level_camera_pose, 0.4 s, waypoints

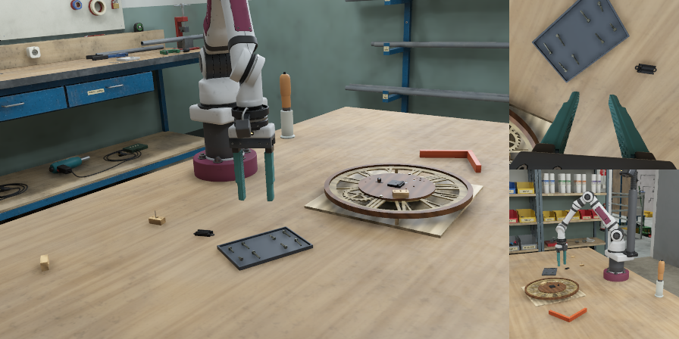R -18 357 925, 1 100 0, -97 1 25, 45. Camera 428, -2 31 95, 100 6 0
R495589481501600500403501525045

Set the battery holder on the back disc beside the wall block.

R469601477496599487404500529041
